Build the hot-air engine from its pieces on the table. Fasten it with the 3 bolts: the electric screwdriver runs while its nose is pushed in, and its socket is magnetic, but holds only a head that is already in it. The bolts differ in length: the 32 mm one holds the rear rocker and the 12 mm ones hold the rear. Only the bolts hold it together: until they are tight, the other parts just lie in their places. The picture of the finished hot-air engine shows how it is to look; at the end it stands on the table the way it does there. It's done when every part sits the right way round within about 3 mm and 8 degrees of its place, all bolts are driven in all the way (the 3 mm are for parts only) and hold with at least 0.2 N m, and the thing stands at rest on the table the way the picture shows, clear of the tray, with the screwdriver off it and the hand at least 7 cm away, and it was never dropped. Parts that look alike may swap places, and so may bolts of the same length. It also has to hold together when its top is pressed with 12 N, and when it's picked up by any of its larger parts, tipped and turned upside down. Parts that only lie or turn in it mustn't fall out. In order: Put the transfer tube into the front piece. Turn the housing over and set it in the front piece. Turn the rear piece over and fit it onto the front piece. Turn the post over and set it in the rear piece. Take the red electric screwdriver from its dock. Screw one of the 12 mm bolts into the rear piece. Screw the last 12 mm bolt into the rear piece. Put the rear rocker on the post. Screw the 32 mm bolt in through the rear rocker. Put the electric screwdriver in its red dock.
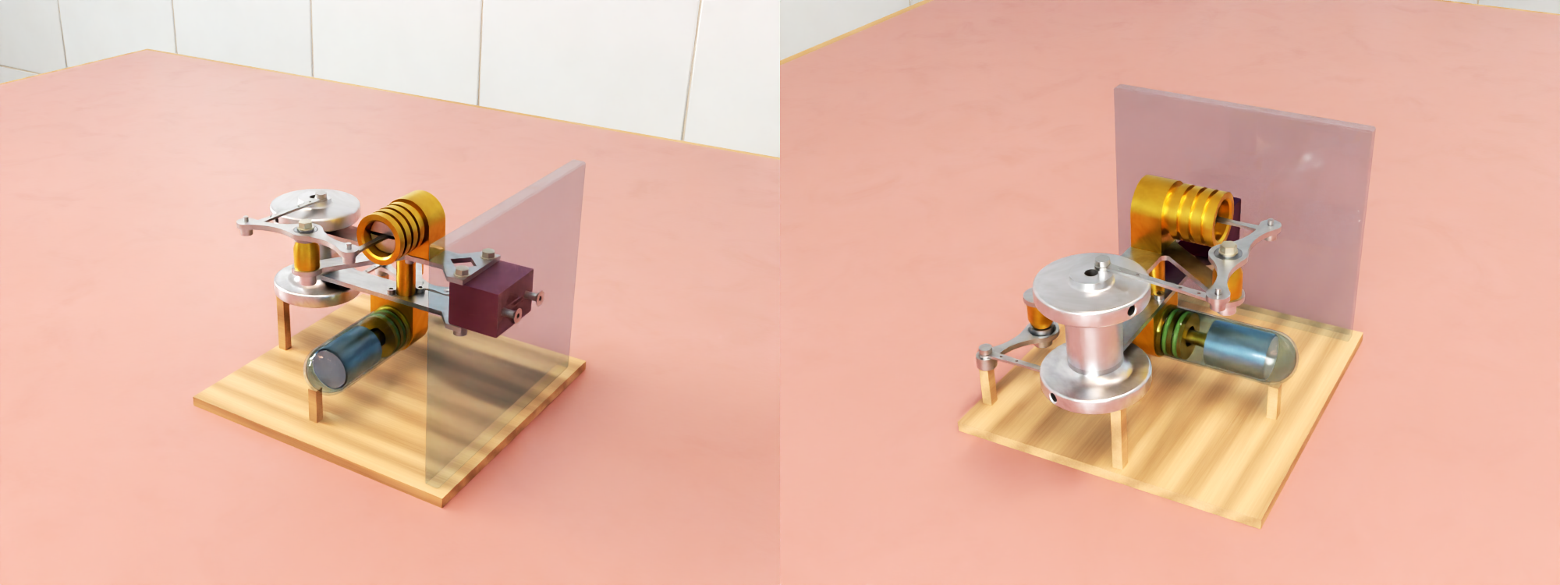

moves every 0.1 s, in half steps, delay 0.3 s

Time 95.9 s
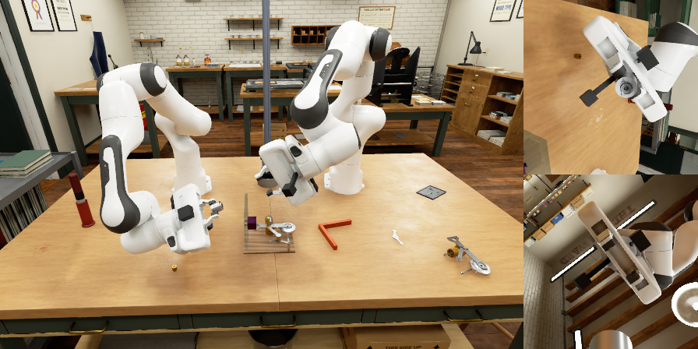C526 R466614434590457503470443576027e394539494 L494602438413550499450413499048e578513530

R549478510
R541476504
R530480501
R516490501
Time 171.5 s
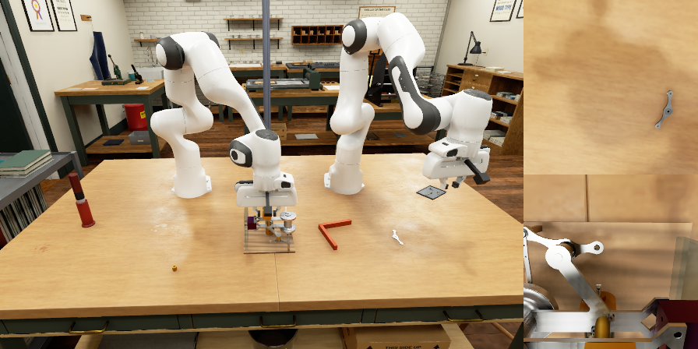C526 R498644466500600500400500498045e434516525 L641615457498600500401498483033e594506549

R450458474500514500500 L409482452496532520500
R429462464500522500500 L406480454494532523500
R414472457502528500500 L402480458492532523500
R412482458502534500500 L399480465492532523500
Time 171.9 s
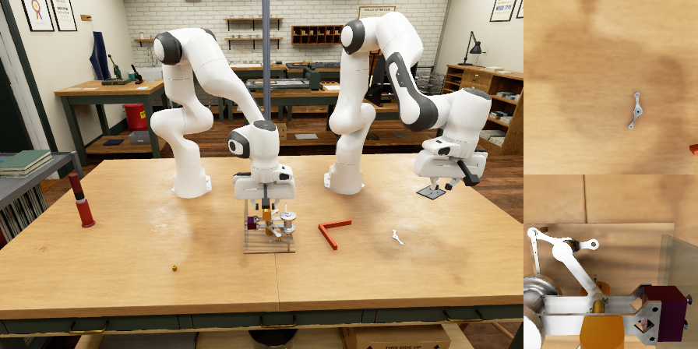C526 R495635464500600499400500501043e430512531 L628613449488599499401488499030e594506548

R416494459500538500500 L395478471490532523500
R420498461500540502500 L394476477488532523500
R422500461500540502500 L392478485488532521500
R420498459500538500500 L391480492488530521500
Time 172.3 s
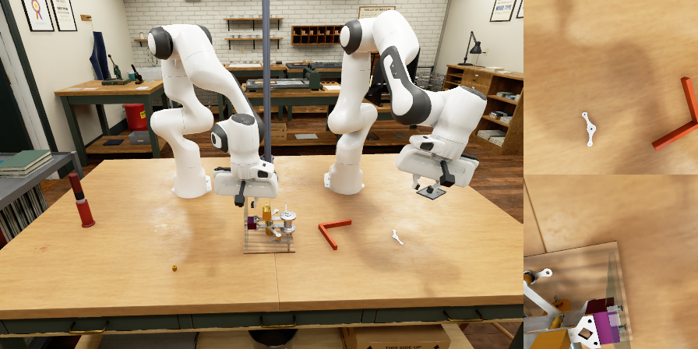C526 R477630456500600500403500523031e424510535 L607609441472596499406473523030e593507546

R422500461500538500500 L393480495486530523500
R422502461500540500500 L393478497484528523500
R424502460500540500500 L394480499482528524500
R422504461500538500500 L390480504482528522500
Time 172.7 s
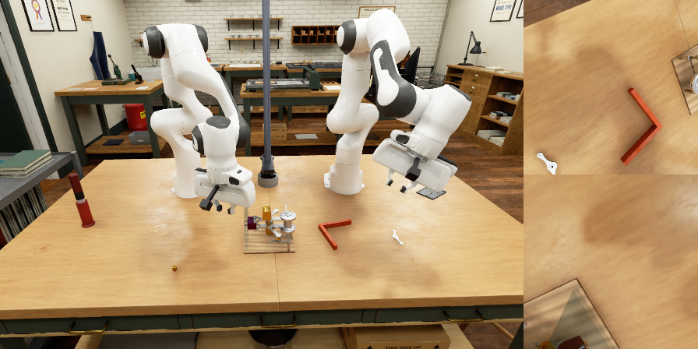C526 R461630447500600500413500549031e421509533 L584604439458591499419463546030e590507547

R420516461500536500500 L392480509482526522500e477500510
R424538462500534500500 L391478514480526522500
R435564466500526502500 L391480516478524522500
R447580473498516502500 L391482516478524522500
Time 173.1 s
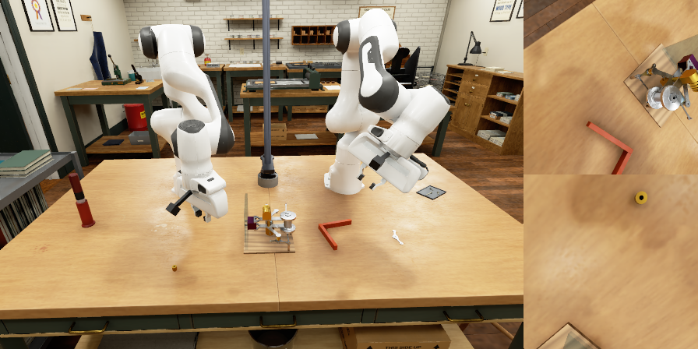C526 R445631439500600500430500572031e418511530 L562600439444583499437458566030e587506548

R456588478498512500500 L391482516478524522500
R464582479498510500500 L395482515476522522500
R473572484500506500500e507538445 L395480517476522522500
R479556488498504500500 L397478517476520522500
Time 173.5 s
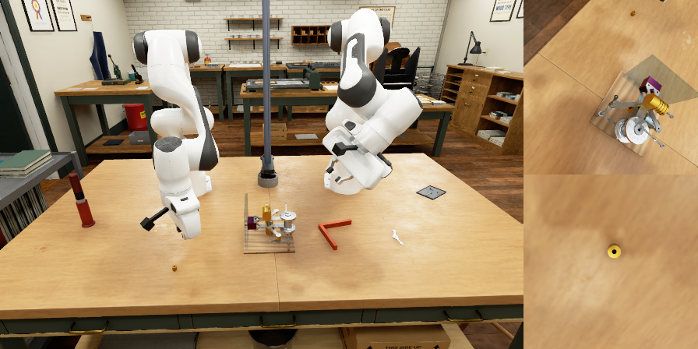C526 R431646432500600500445500583031e417517517 L536595443430571498460463583030e584506550

R485538489498502500500 L397478515476518522500
R491522493 L405480514476516520500
R498510496 L421484511479514518500
L439488509483510514500
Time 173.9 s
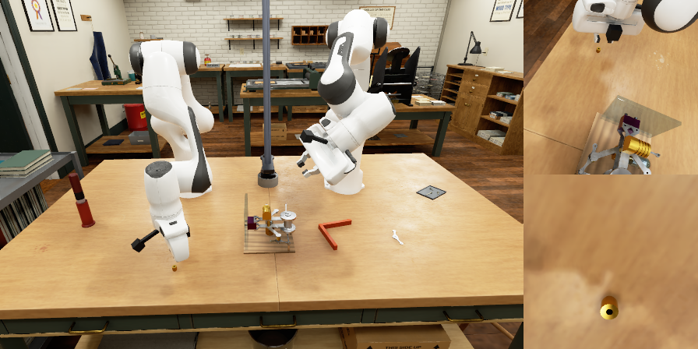C526 R426658430500600500448500585031e418523507 L517591446421561498476472593030e582507550

R500500500 L458492506489508509500
L474492504495504507500
R500498500500502500500 L490496499
hold
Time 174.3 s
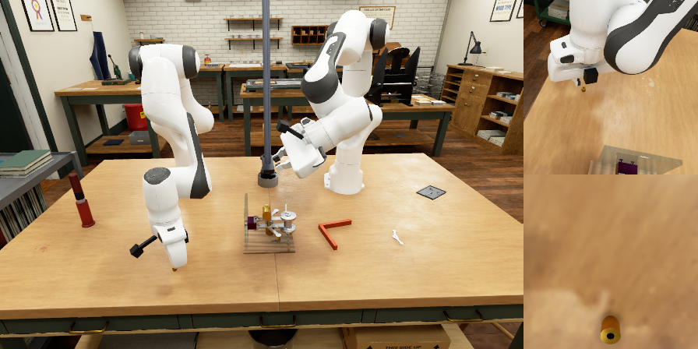C526 R425660429500600500448500585031e418524506 L501588449414551499489484598030e582507547

R500500500500500500500 L500500500498500500500
hold
hold
hold
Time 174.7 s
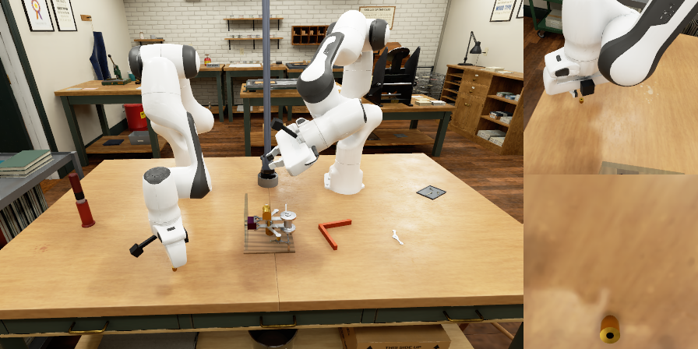C526 R425660429500600500448500586031e418524506 L499588449413550498489485598030e581507547

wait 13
R502508500
R502520500
R502526500
R500522500
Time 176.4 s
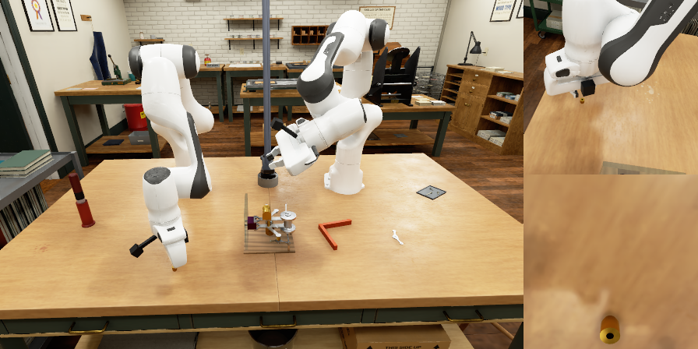C526 R426661429500600500448500586031e418524506 L499588449413550498489485598030e581507547

R500518500
R500518500
R500516500
R500510500500500500470
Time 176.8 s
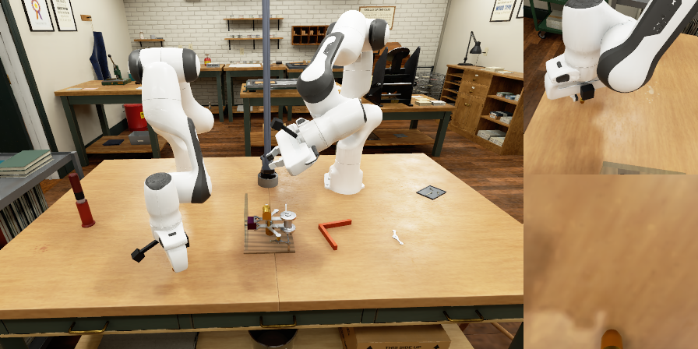C526 R426665429500600500448500586031e418527503 L499588449413550498489485598030e581507547

hold
hold
R500500500
hold
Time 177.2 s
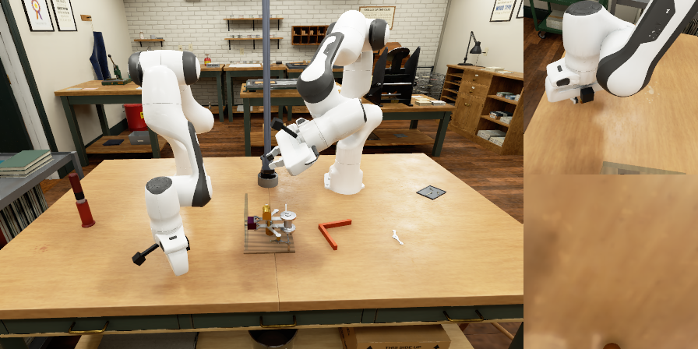C526 R426667429500600500448500586018e418528501 L499588449413550498489485598030e581507547

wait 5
Re514500501
hold
hold
hold
R500490500
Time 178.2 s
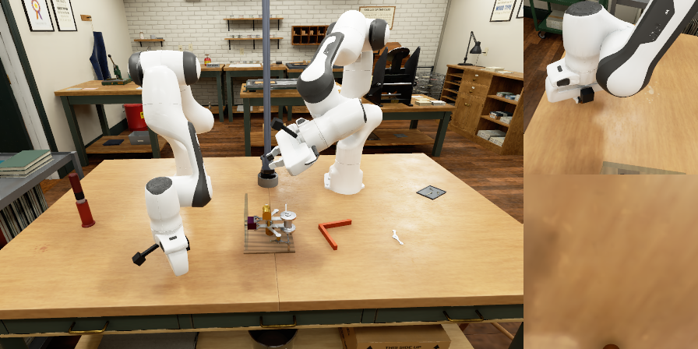C526 R426667429501600500448500586014e420528502 L499588449413550498489485598030e581507547

R502472500
R508454501499500494500
R519452506500502482500
R527456510501502470500
